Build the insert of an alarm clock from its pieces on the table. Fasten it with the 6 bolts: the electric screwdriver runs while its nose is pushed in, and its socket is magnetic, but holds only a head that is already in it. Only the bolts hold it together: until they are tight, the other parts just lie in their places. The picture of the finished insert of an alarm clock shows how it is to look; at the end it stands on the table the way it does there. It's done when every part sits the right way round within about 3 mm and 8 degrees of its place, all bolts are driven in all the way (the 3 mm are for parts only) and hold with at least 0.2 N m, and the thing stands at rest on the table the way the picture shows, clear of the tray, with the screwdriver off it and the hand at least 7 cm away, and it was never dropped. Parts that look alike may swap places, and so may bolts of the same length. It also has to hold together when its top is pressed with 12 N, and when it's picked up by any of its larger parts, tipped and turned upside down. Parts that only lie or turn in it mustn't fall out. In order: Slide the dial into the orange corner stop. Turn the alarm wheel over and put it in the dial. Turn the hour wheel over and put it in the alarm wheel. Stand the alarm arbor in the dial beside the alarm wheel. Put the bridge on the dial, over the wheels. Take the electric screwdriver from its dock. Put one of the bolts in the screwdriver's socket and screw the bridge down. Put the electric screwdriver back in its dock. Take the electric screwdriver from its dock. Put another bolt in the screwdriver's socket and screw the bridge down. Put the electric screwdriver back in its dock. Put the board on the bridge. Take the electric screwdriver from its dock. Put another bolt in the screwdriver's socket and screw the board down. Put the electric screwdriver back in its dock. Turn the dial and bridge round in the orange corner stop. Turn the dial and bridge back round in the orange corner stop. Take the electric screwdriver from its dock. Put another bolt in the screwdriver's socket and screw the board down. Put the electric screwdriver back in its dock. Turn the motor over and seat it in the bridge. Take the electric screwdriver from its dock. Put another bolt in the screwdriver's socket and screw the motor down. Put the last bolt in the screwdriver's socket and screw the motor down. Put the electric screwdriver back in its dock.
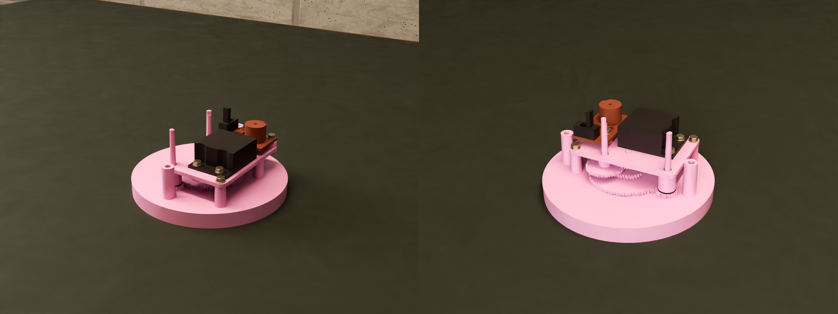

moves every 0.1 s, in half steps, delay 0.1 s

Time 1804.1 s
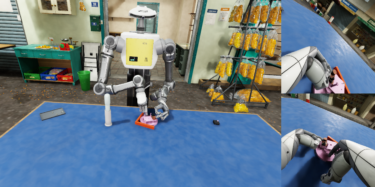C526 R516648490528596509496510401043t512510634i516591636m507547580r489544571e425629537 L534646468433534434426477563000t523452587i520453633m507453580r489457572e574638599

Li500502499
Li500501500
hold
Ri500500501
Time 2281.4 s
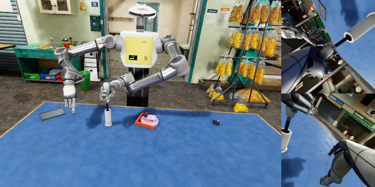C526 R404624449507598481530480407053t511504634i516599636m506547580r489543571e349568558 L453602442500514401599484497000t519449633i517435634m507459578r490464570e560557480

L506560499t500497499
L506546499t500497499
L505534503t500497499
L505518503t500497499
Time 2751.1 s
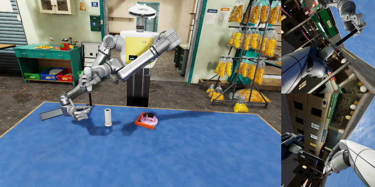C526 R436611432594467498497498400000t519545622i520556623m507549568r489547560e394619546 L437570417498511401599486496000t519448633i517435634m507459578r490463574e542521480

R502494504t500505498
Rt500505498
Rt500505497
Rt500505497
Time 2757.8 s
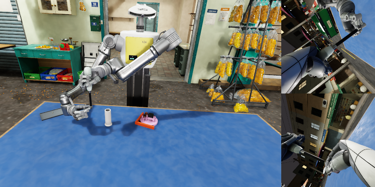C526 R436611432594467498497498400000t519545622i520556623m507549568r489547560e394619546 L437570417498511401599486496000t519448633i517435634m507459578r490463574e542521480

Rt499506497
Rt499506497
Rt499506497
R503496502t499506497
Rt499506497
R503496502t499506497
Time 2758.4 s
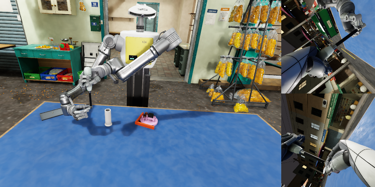C526 R436610432594467498497498400000t519545622i520556623m507549568r489547560e394619546 L437570417498511401599486496000t519448633i517435634m507459578r490463574e542521480

Rt499506497
Rt499506497
Rt499506497
Rt499506497
Rt499506497
Rt499506497
Rt499506497
Rt499506497
Rt499506497
Rt499506497
Rt499506497
Rt499506497
Rt499506498
Rt499506498
Rt499506497
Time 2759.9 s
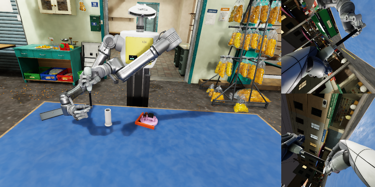C526 R436610432594467498497498400000t519545622i520556623m507549568r489547560e394619546 L437570417498511401599486496000t519448633i517435634m507459578r490463574e542521480

Rt499506497
Rt499506497
Rt499506498
Rt499506498
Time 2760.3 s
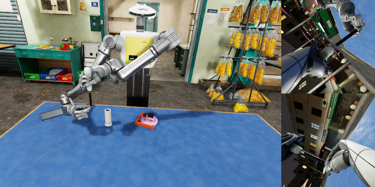C526 R436610432594467498497498400000t519545622i520556623m507549568r489547560e394619546 L437570417498511401599486496000t519448633i517435634m507459578r490463574e542521480

Rt499506498
Rt499505497
Rt499505497
Rt499505497
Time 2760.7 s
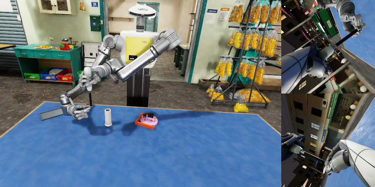C526 R436610432594467498497498400000t519545622i520556623m507549568r489547560e394619546 L437570417498511401599486496000t519448633i517435634m507459578r490463574e542521480

Rt499506498
Rt499506498
Rt499506498
Rt499505497
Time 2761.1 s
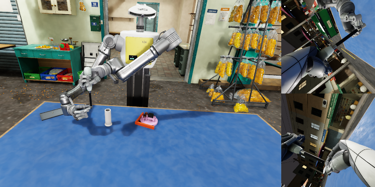C526 R436610432594467498497498400000t519545622i520556623m507549568r489547560e394619546 L437570417498511401599486496000t519448633i517435634m507459578r490463574e542521480

Rt499505497
Rt499505497
Rt499506498
Rt499506498
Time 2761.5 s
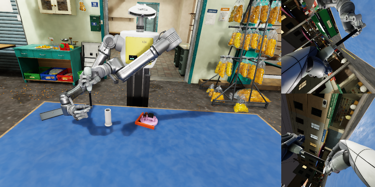C526 R436610432594467498497498400000t519545622i520556623m507549568r489547560e394619546 L437570417498511401599486496000t519448633i517435634m507459578r490463574e542521480

Rt499506498
Rt499505497
Rt499505497
Rt499505497
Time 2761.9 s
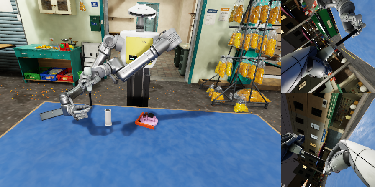C526 R436610432594467498497498400000t519545622i520556623m507549568r489547560e394619546 L437570417498511401599486496000t519448633i517435634m507459578r490463574e542521480

Rt499506498
Rt499506498
Rt499506498
Rt499505498
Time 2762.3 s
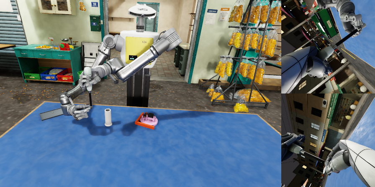C526 R436610432594467498497498400000t519545622i520556623m507549568r489547560e394619546 L437570417498511401599486496000t519448633i517435634m507459578r490463574e542521480

Rt499505497
Rt499505497
Rt499505497
Rt499506498
Rt499506498
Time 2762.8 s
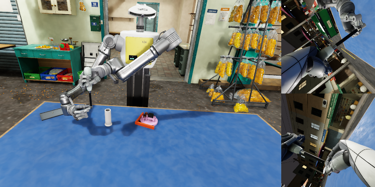C526 R436610432594467498497498400000t519545622i520556623m507549568r489547560e394619546 L437570417498511401599486496000t519448633i517435634m507459578r490463574e542521480

Rt500506498
Rt500505498
Rt500505497
Rt500505497
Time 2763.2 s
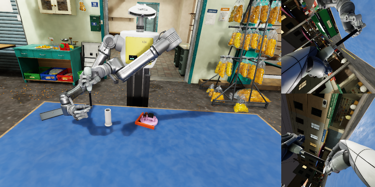C526 R436610432594467498497498400000t519545622i520556623m507549568r489547560e394619546 L437570417498511401599486496000t519448633i517435634m507459578r490463574e542521480

Rt500505498
Rt500506498
Rt500506498
Rt500505498
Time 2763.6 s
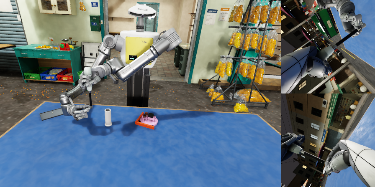C526 R436610432594467498497498400000t519545622i520556623m507549568r489547560e394619546 L437570417498511401599486496000t519448633i517435634m507459578r490463574e542521480

Rt500505497
Rt500505497
Rt500505498
R502498501t500506498
R502500501t500506498
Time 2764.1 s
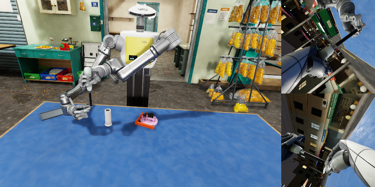C526 R436610432594467498497498400000t519545622i520556623m507549568r489547560e394619546 L437570417498511401599486496000t519448633i517435634m507459578r490463574e542521480

R502498504503504502500t500505498
R501496506505510506500t500505497
R500496507506514509500t500505497e473496525
R501496506508516510500t500505497
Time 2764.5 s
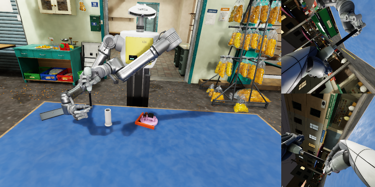C526 R436611432595469494494500400000t519545622i520556623m507549568r489547560e392619548 L437570416498511401599486496000t519448633i517435634m507459578r490463574e542521480

Rt500505498
R502496504502504501500t500505498
Rt500505498
Rt500505498
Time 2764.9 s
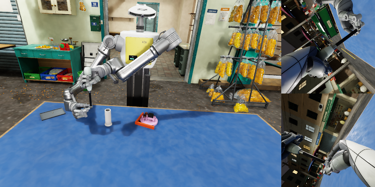C526 R436610432595474486486503401000t519545621i520556623m507549568r489547560e388618552 L437570417498511401599486496000t519448633i517435634m507459578r490463574e542521480

Rt500505498
Rt500505498
Rt500505498
Rt500505498
R502498501t500505498
Rt500505498
Rt500505498
Rt500505498
Rt500505498
Rt500505498
Rt500505498
Rt500505498
Rt500505498
Rt500505498
Rt500505498
Rt500505498i501495497
Rt500505498
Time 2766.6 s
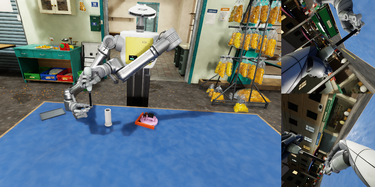C526 R436611432595474486486503401000t519545621i520556623m507549568r489547560e388619552 L437570417498511401599486496000t519448633i517435634m507459578r490463574e542521480

Rt500505498
Rt500505498
Rt500505498
Rt500505498
Rt500505498
Rt500505498
Rt500505498
Rt500505498
Rt500505498
Rt500505498
Rt500505498
Rt500505498
Rt500505498
Rt500505498
Rt500505498
Rt500505498
Rt500505498
Rt500505498
Rt500504499
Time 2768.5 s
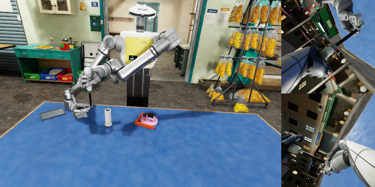C526 R436611432595474486486503401000t519545621i520556623m507549568r489547560e388619552 L437570417498511401599486496000t519448633i517435634m507459578r490463574e542521480

hold
hold
Rt500505498
Rt500505498
